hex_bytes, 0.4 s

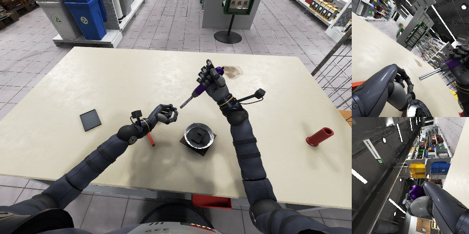R 87 282 424, -70 -71 -3, -9 4 99, 0, tips 34 60 105, 20 36 72, 6 35 71, -9 32 64, -22 31 61. L 11 494 389, 97 23 8, 9 -1 -100, 0, tips 18 -41 106, 19 -53 107, 7 -44 65, -10 -42 57, -22 -41 52. Base. Camera 1358, 0 80 60, 100 0 0

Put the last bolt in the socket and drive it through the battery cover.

800800800800800800FFF800800800800800800800800800800800800800800800800800800800800800FEA800800800800800800800800800800800800800800800800800800
